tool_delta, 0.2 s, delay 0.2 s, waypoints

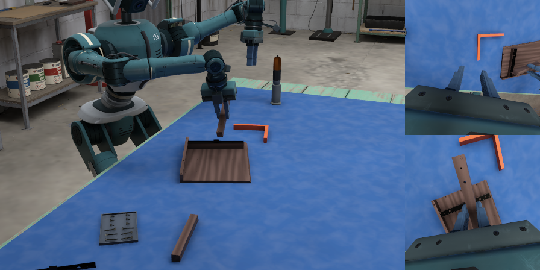R 61 614 1740, 15 95 28, 98 -10 -20, 18. L 178 504 2014, -6 98 -17, -38 -18 -91, 38. Base. Camera 747, -1 37 93, 100 1 0

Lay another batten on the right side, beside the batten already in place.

R454494501498483576482 L495469479520499499500 B500500500
